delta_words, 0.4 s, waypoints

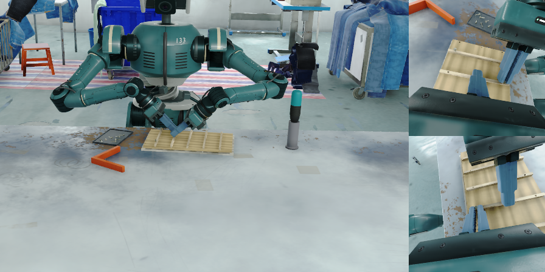R -96 670 1864, 69 72 -5, -7 0 -100, 6. L -87 665 1798, -73 68 5, 7 0 100, 0. Base. Camera 705, 1 35 94, 100 -3 0

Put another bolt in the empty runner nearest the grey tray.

R right 0 tipaway 0 open 15 L down 3 tipaway 0
